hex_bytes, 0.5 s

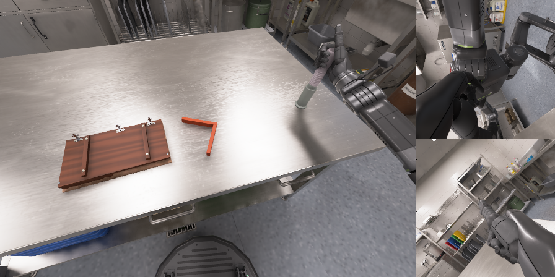R 333 273 556, -81 -5 58, 58 -15 80, 0, tips 65 95 80, 22 34 64, 5 31 59, -11 28 54, -27 36 70. L -309 199 51, 78 57 26, -32 0 95, 39, tips 15 -10 116, 15 -84 116, 6 -43 74, -10 -41 66, -22 -39 59. Base. Camera 490, 1 81 58, 100 -1 0

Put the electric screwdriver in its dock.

7FB7FA7FE80380C7FEFFF8008008008079DDA177F79C7A857F19C8AA77CC95E9237FF7FB7FF800800800977800800800800800800800800800800800800800800800800800800
